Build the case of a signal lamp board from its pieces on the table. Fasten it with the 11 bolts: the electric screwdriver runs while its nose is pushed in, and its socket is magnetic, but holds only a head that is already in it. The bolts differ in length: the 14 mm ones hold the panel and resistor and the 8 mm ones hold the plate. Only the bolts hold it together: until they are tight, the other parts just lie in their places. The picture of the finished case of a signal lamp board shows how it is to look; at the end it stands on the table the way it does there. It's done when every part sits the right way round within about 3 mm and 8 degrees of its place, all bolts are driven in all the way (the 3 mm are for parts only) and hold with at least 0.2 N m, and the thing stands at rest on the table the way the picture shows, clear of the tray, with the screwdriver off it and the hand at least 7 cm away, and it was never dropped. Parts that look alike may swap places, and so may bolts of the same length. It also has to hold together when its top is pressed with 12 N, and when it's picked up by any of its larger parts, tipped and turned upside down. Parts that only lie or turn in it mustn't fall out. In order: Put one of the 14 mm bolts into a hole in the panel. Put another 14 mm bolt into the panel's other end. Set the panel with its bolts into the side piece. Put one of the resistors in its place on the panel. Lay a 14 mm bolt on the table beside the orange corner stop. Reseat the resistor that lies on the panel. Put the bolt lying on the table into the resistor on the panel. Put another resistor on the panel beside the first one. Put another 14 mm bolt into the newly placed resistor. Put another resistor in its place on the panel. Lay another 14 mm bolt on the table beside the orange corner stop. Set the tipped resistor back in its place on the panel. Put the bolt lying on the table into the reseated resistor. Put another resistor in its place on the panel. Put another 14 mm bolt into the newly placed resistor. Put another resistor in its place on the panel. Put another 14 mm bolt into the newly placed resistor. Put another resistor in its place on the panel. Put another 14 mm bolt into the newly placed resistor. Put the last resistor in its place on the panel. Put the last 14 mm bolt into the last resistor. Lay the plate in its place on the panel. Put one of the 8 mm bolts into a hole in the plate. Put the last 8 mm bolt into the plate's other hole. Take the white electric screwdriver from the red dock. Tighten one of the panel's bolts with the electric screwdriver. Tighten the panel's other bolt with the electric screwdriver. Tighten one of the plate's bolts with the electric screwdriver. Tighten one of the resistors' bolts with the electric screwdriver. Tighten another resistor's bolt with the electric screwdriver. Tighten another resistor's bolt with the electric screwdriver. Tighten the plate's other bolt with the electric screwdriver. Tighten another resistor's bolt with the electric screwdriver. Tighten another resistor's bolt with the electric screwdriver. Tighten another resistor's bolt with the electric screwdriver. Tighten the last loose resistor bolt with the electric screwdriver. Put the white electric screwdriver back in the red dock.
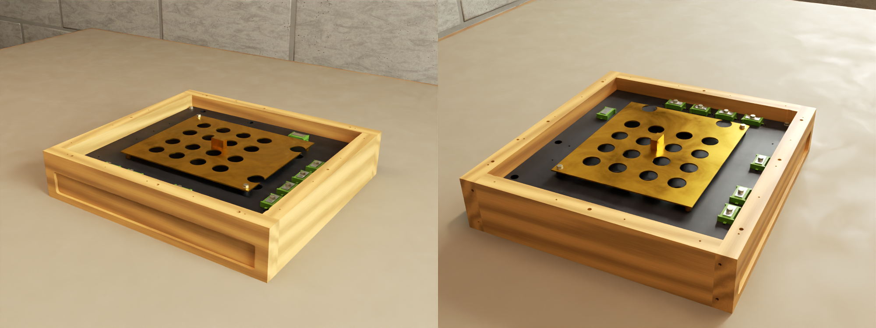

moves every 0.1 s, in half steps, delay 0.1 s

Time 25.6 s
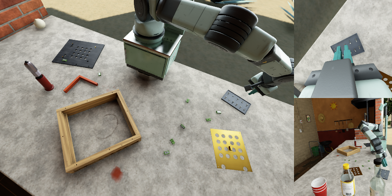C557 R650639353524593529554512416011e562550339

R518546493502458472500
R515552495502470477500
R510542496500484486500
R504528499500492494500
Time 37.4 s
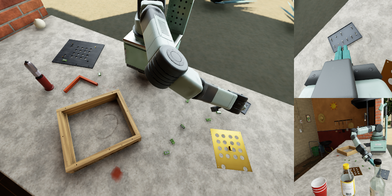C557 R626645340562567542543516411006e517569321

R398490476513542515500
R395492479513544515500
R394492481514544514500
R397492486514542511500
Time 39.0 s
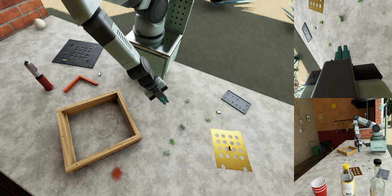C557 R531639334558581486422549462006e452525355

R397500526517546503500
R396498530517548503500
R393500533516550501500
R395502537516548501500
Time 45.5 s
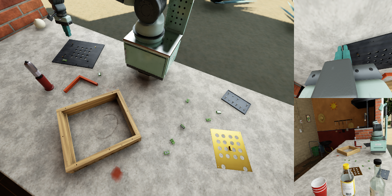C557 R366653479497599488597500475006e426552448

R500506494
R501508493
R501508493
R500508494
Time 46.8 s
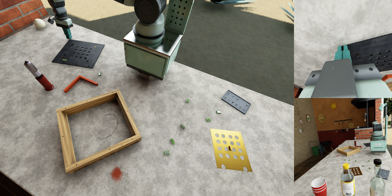C557 R367657477497599488597500475006e426554447

R499504496
hold
R500502497494500503500
R501502499485500505500
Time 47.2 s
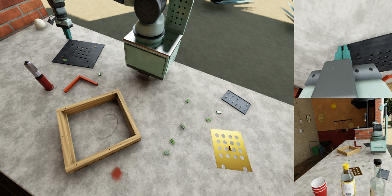C557 R366657477497599488597500475006e426554447

R501504501477502506500
R501504501475500506500
R501502501472500506500
R501504504472500506500
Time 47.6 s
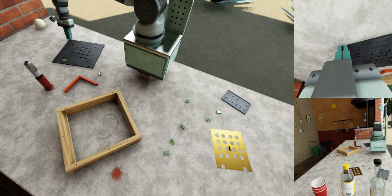C557 R366658477493596473597500475006e429558455

R501504504476500507500
R501502504485500505500
hold
hold
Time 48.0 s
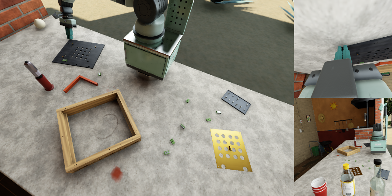C557 R367659478489590457597500475006e432566462

hold
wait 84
R500500500500500500514
R500500500500500500506
hold
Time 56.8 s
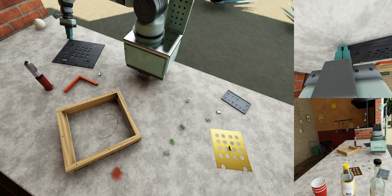C557 R367659478489590457597500475006e432567462

hold
hold
R499492501
R500480503
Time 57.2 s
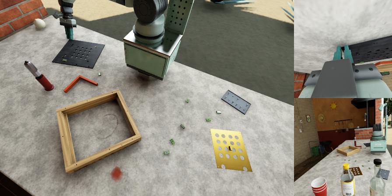C557 R367658478489590457597500475012e432567462

R504466499500498500500
R510456487501496499500
R518456456504490499500
R527464423504482496500
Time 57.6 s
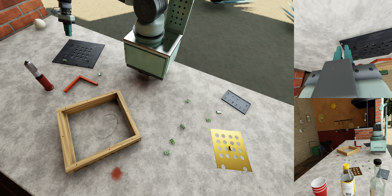C557 R368651476490590458597500477012e432559461

R534474407504480496500e495414456
R539482405506478494500
R542484405507478496500
R546486403507478496500
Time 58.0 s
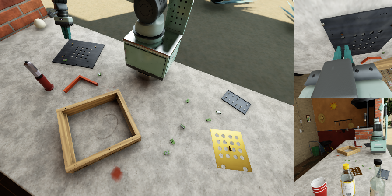C557 R376645455500592461600497492012e431540452

R548490407507478496500
R552490406506476497500
R555490409506476497500
R556490413507478496500
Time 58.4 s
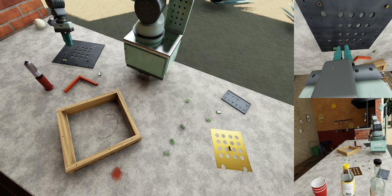C557 R387643435507594466599496509012e432527439

R559492413508478497500
R559494416507478498500
R561494420507478498500e513466452
R568494418507476498500
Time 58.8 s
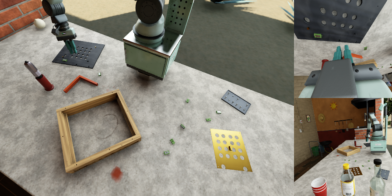C557 R399641416514595473596493526012e434517426

R571494421507476498500
R572496422507476501500
R572496425507478501500
R575496425507478501500
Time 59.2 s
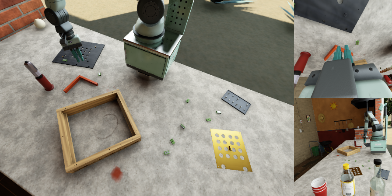C557 R415640398517597482590492542012e437510414

R577496429507478501500
R582496429507476501500
R582496435507476501500
R582496438506476503503
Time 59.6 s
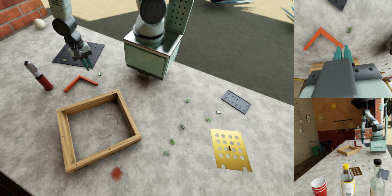C557 R432640383519598490582490557012e443505399

R584498439506476503500
R585500441507478504500
R587498442507478504496
R590496445504476504500
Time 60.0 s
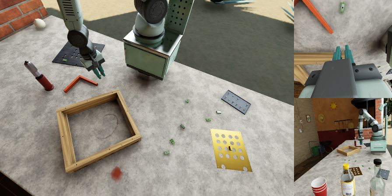C557 R451639369517599499571489570015e452502382

R591498449504476504500
R592498450506476506500
R591498452504476507500
R591500455503476506500
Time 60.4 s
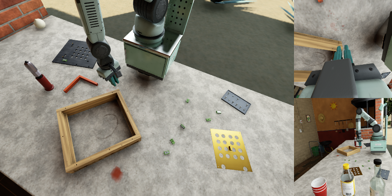C557 R471639358512599505557489581011e468500365

R593502459503478506500
R597502463503476506500
R597500466503476506500
R600500466503476506500
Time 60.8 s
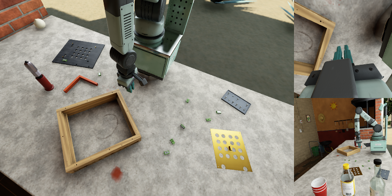C557 R492639349506599509542489590011e490500353

R600500469502476507500
R598502470502476507500
R600502471502476507500
R600502474502476507500e613510518
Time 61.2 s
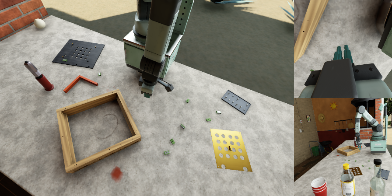C557 R514639342499599512526489596011e517501349

R601502478500476508500
R600502480499476507500
R606502483499476507500
R604502487499476507500
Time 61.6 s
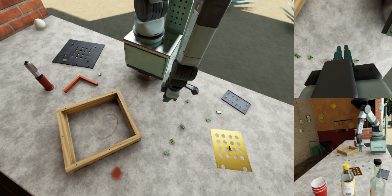C557 R536639337491599511508490599011e543503354

R603502491497476506500
R600504494496476507500
R606506497496476507500
R603506500496476507500
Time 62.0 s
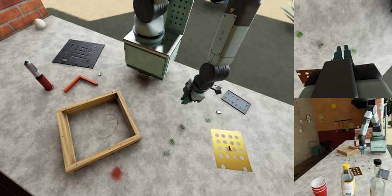C557 R559640335483598506490492599011e562508365

R602506501497476506500
R603506502497476506500
R603508505494476506500
R601510508494476506500
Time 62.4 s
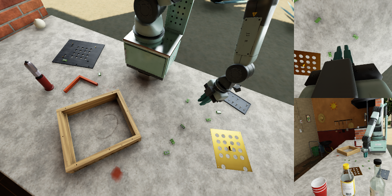C557 R582641335477597500473493596011e576515375

R601510511494476506500
R602510512493476504500
R602514518494476503500
R601516522494476503500
